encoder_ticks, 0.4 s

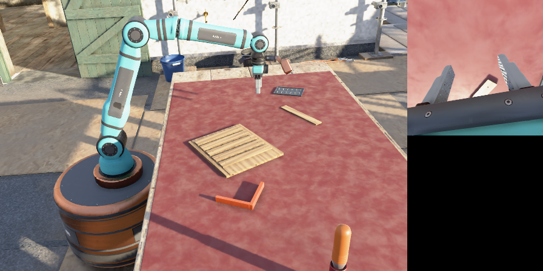R joints -2 17 87 0 76 15, 824 27 114, -1 -1 -100, 22 98 -1, 70. Base. Camera 611 -1668 832, -4 87 -49, 100 0 -8
2025,2244,3039,2047,2911,2216,70,0,0,2048

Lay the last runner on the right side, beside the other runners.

2036,2310,2935,2046,2947,2441,75,0,0,2048
